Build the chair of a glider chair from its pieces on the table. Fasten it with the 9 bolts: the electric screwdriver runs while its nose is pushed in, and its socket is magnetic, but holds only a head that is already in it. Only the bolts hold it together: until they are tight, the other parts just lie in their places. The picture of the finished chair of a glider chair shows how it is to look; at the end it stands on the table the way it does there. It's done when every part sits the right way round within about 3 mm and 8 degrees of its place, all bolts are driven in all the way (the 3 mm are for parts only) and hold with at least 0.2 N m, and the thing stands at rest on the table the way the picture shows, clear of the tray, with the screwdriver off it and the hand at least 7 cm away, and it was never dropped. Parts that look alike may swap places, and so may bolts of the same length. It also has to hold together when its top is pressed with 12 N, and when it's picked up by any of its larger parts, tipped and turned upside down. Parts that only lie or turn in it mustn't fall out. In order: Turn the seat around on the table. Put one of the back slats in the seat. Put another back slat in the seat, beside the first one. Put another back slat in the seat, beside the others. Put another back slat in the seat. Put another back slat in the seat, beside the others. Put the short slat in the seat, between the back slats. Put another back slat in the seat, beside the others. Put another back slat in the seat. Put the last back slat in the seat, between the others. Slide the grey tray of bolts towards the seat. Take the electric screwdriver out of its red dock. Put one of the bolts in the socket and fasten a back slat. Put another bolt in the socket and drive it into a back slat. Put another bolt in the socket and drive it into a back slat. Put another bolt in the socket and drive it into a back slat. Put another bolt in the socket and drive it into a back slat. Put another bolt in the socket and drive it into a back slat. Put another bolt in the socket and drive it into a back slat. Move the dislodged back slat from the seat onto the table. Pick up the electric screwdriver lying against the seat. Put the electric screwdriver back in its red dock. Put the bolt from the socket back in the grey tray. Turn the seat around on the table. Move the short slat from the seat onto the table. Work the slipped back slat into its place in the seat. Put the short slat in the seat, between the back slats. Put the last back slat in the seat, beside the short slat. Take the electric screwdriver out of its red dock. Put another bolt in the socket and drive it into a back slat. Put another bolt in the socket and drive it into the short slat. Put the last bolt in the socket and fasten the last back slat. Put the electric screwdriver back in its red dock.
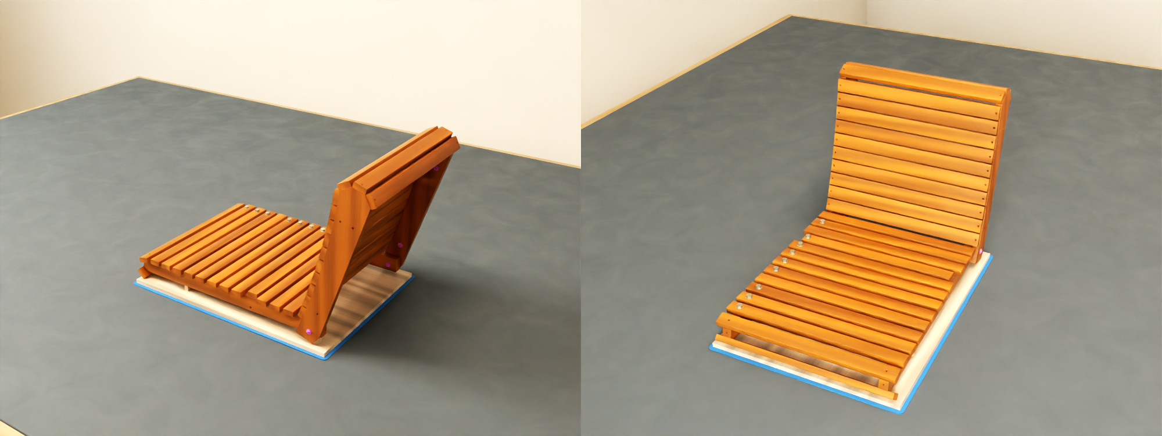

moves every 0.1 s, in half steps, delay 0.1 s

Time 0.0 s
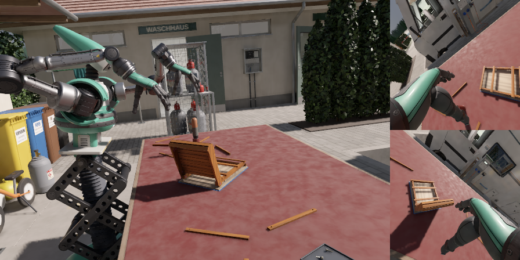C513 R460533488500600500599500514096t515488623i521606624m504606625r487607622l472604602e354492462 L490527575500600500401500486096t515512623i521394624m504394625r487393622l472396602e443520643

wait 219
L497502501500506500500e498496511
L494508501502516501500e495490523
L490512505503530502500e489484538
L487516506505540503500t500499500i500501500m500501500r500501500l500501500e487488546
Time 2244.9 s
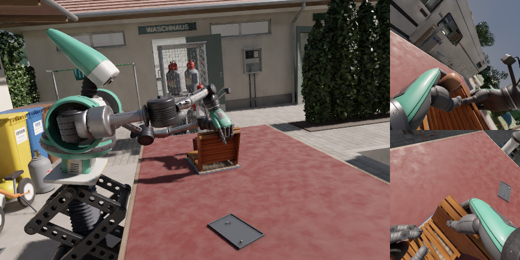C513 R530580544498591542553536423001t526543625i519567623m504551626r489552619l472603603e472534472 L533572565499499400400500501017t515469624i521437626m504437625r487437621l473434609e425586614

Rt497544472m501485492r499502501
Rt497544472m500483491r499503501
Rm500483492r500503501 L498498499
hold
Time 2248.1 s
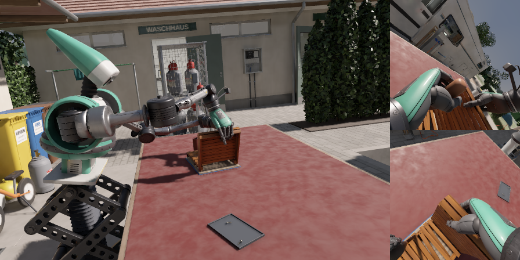C513 R530580545498591541553536424000t525543625i519566623m504550626r488554621l472603603e472534472 L534572576499499400400500501018t515470624i521437626m504437625r487437621l473434610e426583616

Rm501484492
L503500507
hold
L501500506
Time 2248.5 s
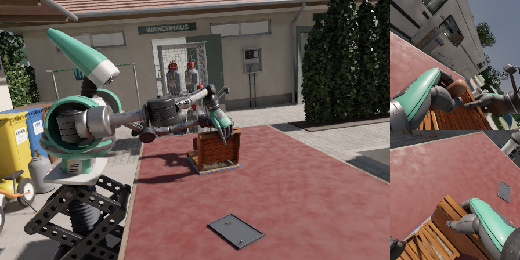C513 R530580545498591541553536424000t525544625i519566623m504550626r488554621l472603603e472534472 L534571577499499400400500501019t515472625i521437626m504437625r487437621l473432610e427582616

Ri501490498
L501498503
hold
hold
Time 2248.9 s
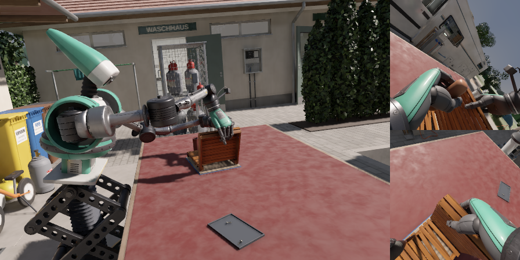C513 R530580545498591541553536423000t525544625i520565623m504550626r488554621l472603603e472534472 L535572578500499400400500500019t515472625i521437626m504437625r487437621l473432610e427582616

hold
hold
hold
hold
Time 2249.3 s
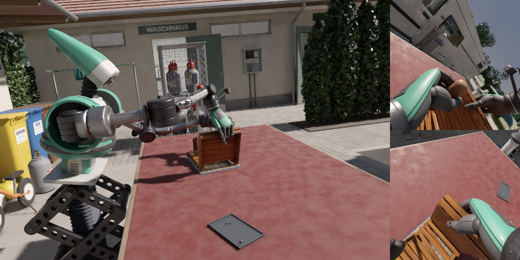C513 R530580545498591541553536423000t525543625i520566623m504550626r488554621l472603603e472534472 L535572578500499400400500500020t514472625i521437626m504437625r487437621l473431610e427582616

hold
hold
hold
hold
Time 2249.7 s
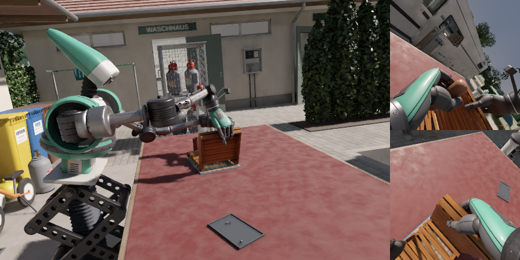C513 R530580544498591541553535423001t525543625i520567623m504550626r488554621l472603603e472534472 L535572578500499400400500500019t515472625i521437626m504437625r487437621l473432610e427582616

hold
hold
hold
hold
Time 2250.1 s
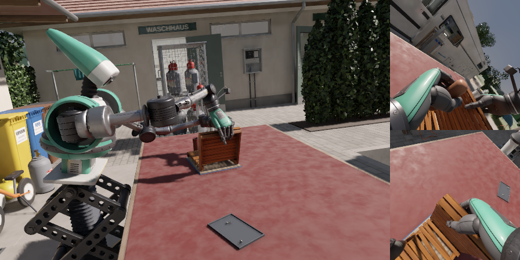C513 R530580545498591541553536423000t525543625i520566623m504550626r488554621l472603603e472534472 L535571578500499400400500500019t515472625i521437626m504437625r487437621l473432610e427582616

hold
Rt498544472m501486492
Rt498545472m501484491
hold
